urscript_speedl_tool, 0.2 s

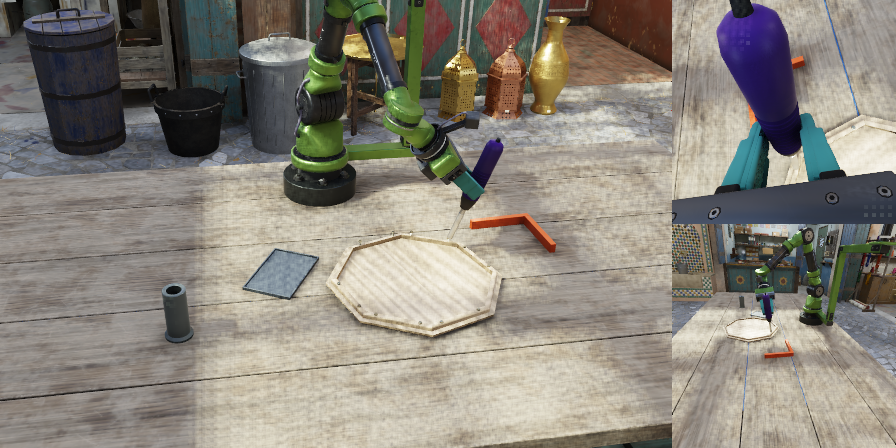R 263 612 1219, 66 72 23, 17 15 -97, 33. Camera 1527, 0 50 87, 100 -1 0

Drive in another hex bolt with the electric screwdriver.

speedl(in_tool([-0.018, -0.017, -0.021, -0.05, 0.18, -0.09]), a=5)
rq_move(254)
